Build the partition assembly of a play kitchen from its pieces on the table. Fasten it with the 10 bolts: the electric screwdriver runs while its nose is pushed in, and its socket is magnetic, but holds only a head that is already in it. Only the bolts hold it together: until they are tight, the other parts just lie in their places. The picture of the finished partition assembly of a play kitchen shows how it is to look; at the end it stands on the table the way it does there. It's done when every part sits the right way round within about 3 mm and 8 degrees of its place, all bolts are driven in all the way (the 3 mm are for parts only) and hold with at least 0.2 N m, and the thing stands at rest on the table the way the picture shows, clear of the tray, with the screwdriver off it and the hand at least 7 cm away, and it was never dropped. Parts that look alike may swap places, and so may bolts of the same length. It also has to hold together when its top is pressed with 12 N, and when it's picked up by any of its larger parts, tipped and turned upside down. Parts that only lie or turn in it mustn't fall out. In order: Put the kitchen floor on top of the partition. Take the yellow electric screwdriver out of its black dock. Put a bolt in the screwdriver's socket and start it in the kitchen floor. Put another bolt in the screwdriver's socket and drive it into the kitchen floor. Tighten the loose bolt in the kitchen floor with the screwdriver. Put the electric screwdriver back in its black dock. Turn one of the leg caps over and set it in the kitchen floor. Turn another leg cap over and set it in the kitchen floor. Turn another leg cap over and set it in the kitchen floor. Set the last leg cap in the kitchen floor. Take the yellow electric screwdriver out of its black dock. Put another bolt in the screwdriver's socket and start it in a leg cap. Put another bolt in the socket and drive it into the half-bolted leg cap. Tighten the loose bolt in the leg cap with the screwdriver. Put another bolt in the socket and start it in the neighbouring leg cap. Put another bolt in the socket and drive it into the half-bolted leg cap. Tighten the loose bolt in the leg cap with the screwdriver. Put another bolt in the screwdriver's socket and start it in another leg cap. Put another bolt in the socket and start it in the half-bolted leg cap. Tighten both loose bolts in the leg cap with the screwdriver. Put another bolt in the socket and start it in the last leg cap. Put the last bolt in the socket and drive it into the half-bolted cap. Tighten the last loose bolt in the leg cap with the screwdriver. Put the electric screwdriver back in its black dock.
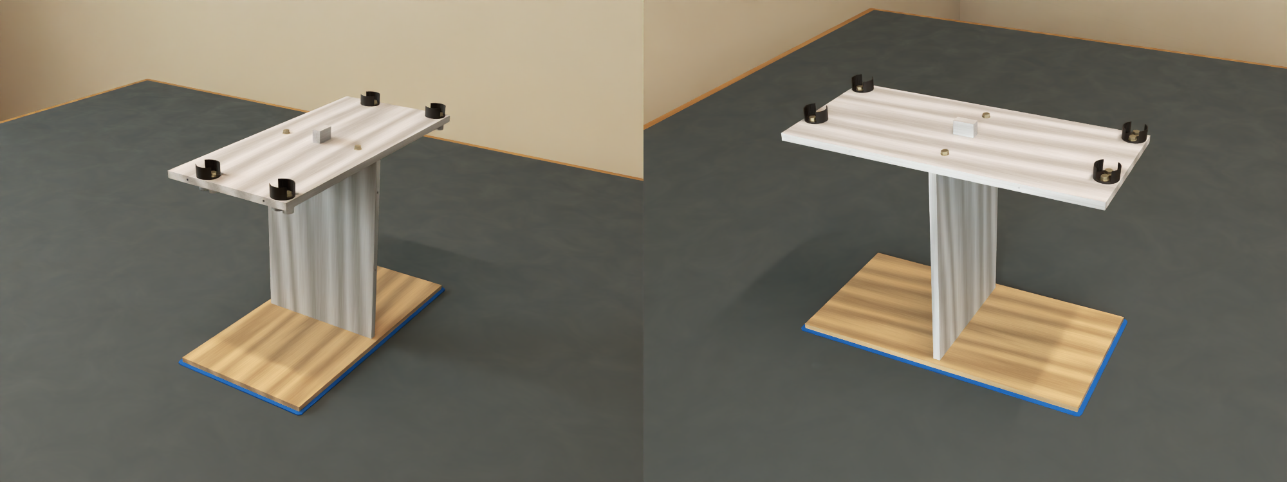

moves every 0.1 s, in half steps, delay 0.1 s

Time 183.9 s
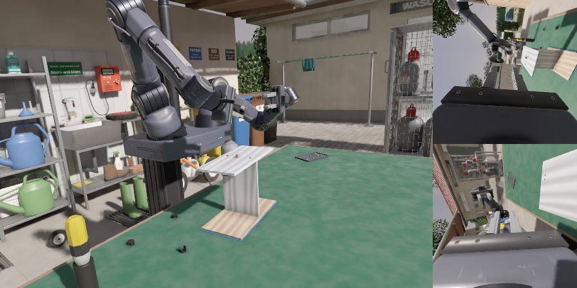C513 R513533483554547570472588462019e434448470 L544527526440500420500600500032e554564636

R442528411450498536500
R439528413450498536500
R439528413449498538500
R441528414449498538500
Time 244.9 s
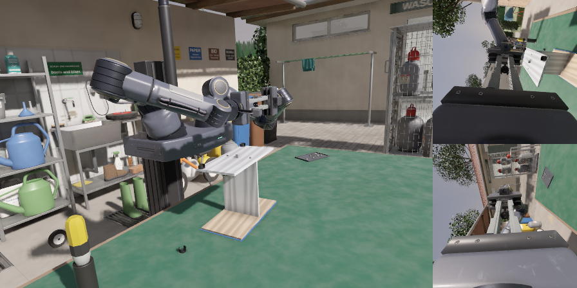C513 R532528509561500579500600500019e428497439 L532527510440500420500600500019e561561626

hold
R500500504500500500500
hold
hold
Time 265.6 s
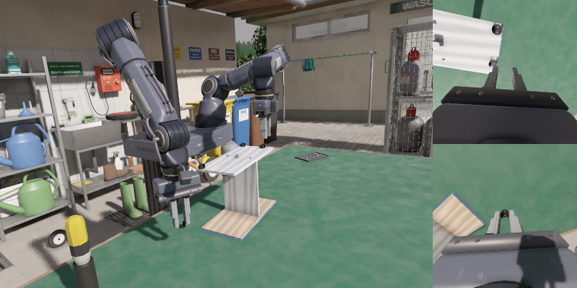C513 R468587414500600500413500451019e432469451 L538554492500600500541500591030e565484565

R527390513500474500500 L558510595500456500500
R535396518500474500500 L555514592502450499500
R547400520500472500500 L556516590502446499500e519488585
R555408523500472500500 L558518589503444501500
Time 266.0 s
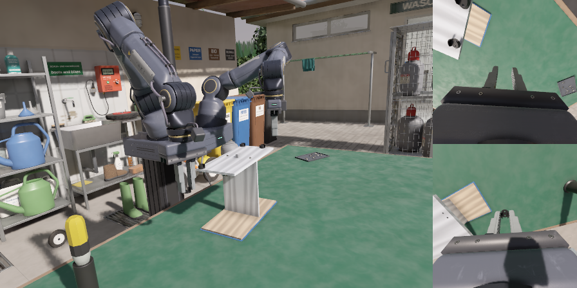C513 R476564417500600500424500435019e430457460 L550557511501600501507499600030e570480584

R564422526500472500500 L555518588501446502500
R575432530500470500500e518494508 L552520587502446499500
R579450530500472500500 L552518587502446499500
R577478531500476500500 L552520587502446499500
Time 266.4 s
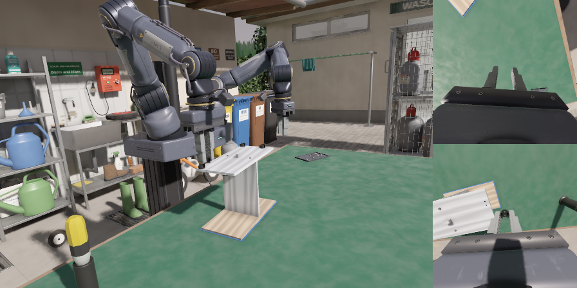C513 R491550423500600500439500421019e433455462 L562562529500600502467498594030e570477602

R561508527502482499500 L552520587500448500500
R535532518 L552522587502448499500
R516540508499496498500 L554524590502446499500
R504536505 L555526588502446499500
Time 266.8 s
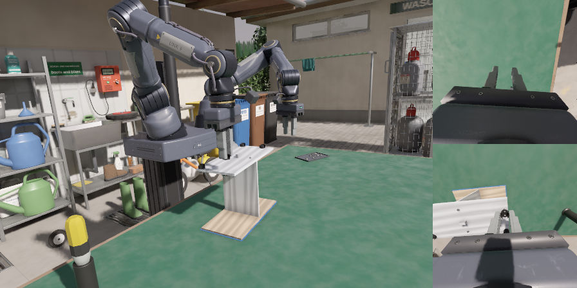C513 R500555427500600500446500416019e439458459 L573567547499600502434498575030e567474616

R499522503 L552528587501448497480e488502555
R498510501 L553530588501446497500
R498502501 L550530586502446499500
L550532586502446499500
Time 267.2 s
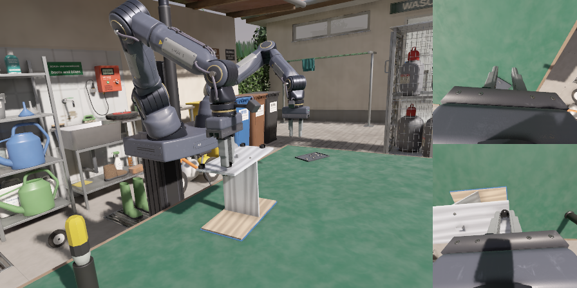C513 R500558427501600500446500416019e440459458 L585573565499600503410498543026e564474627

L547532584501448497500
L552532587501446497500
L552532585501446497500
L554536584502444499500
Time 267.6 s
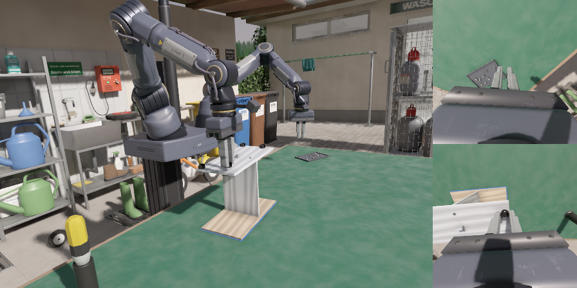C513 R500558427501600500446500416019e440459458 L596580583499600503400499505010e562475635

L554540580502448499500
L555548581501452497500
L549554577501458497500
L542556571501468497500
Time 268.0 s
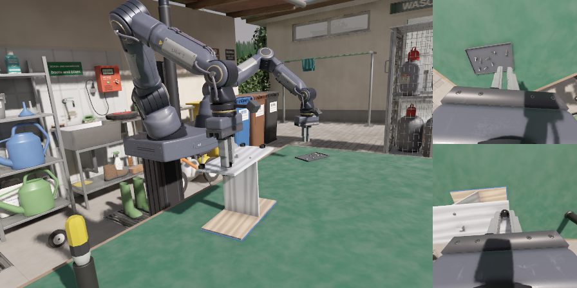C513 R500558427501600500446500416019e440459458 L607590600498600503405499470010e563483639

L531556556502478499500
L519556536501488497500
L509546516
L500532506
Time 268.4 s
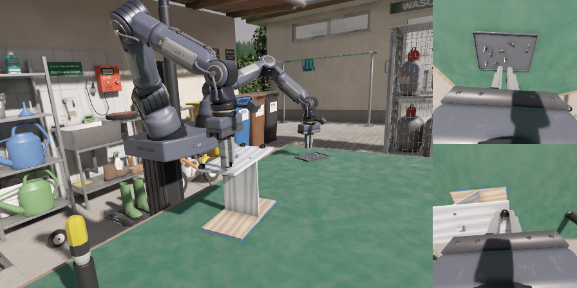C513 R500558427500600500446500416019e440459458 L612602608498600504409500460010e565491641

L499518503500500500500
hold
hold
hold
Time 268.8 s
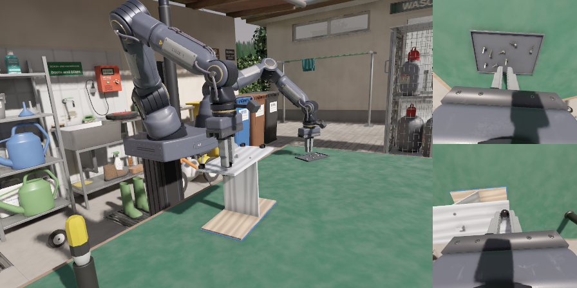C513 R500558427500600500446500416019e440459458 L612604609498600504409500460010e566493641

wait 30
R496500502
R491502504
R486504508
R486506508
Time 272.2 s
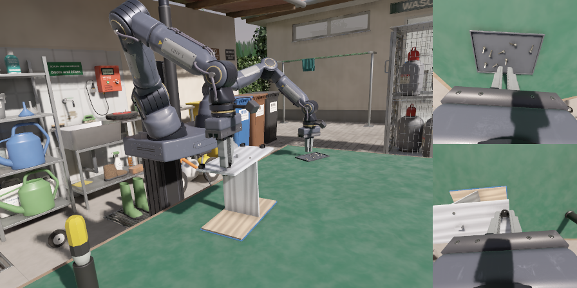C513 R499559428500600500446500416019e439459459 L612604609498600504409500460010e566493641

R489506505
R492506501
R496506500
R498506501
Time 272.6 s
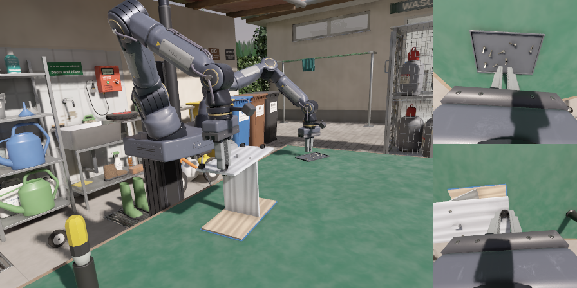C513 R498560428500600500446500416019e439459458 L612604609498600504409500460010e566493641

R498506501
R498504501
R498504501
hold
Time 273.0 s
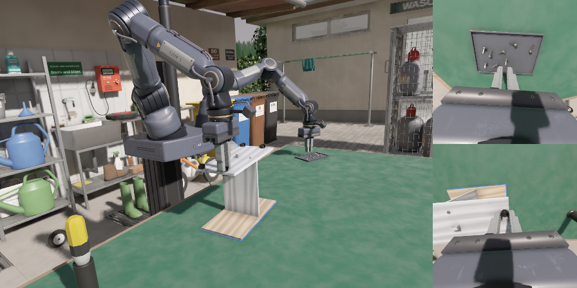C513 R498561428501600500446500416019e439459458 L612604609498600504409500460010e566493641

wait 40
R496500502500500500515
R496500502500500500511
hold
hold
hold
hold
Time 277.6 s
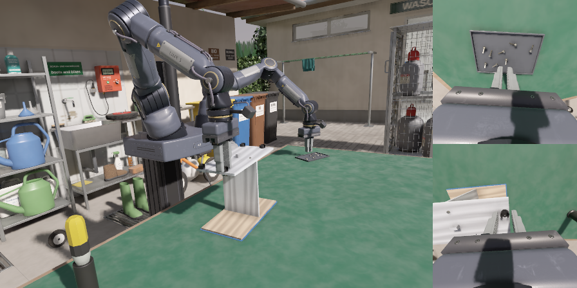C513 R497562428500600500446500416030e439459458 L612604609498600504409500460010e566493641

R498496501
R498486501
R497474499500500500528
R489464494
R477460486
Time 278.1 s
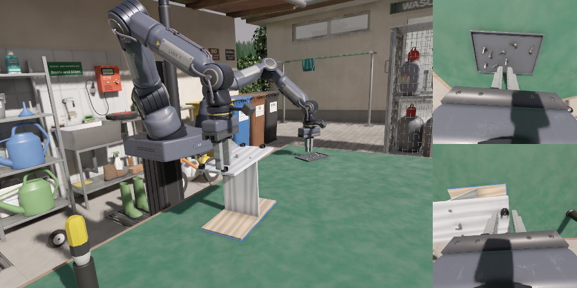C513 R497558428500600500446500416030e438457460 L612604609498600504409500460010e566493641

R455462469
R436470455 L497498499
R421478444
R414482438500498500500
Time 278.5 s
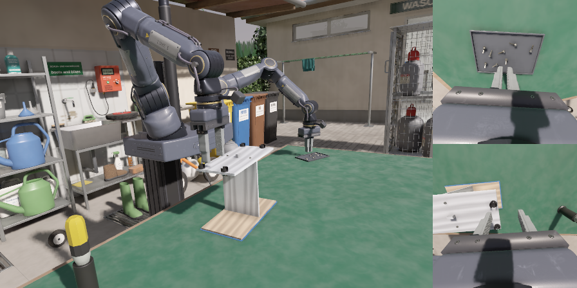C513 R487551421500600500446500416058e431455462 L612604609498600504409500460010e566493641

R414486436e462508496
R413488434
R411494435
R408496434
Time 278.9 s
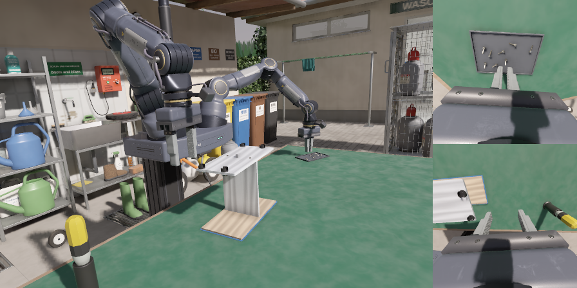C513 R469548407501600500447500415058e423456461 L612604608498600504409500460010e566493641

R409498435501498502500
R411498435
R411502435
R410506437
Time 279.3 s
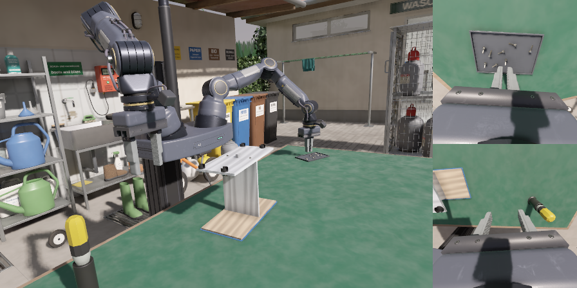C513 R451548393500600501448501415058e418461458 L612604608498600504409500460010e566493641

R410510437498498501500
R414512438e477550470
R420516442
R428522449
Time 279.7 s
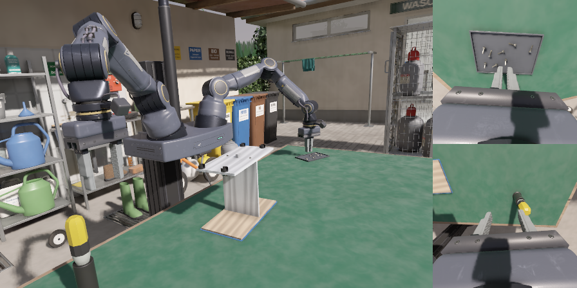C513 R433550380500600500449500414058e414471452 L612604608498600504409500460010e566493641

R449528465
R470532480
R488528492
R497522499
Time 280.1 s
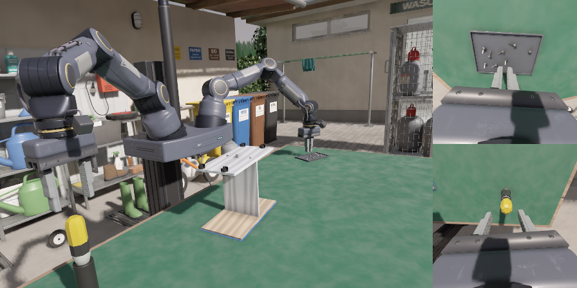C513 R423557373500600501449500414058e413479448 L612604608498600504409500460010e566493641

hold
R499502503
hold
hold
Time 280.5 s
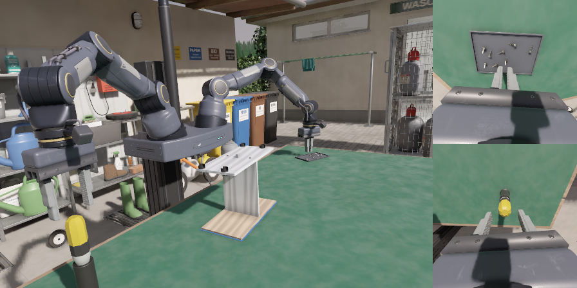C513 R423559373500600500449500414058e413479448 L612604608498600504409500460010e566493641

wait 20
R498502501
R498512501500498500500
R498526501500496500500
R499536503
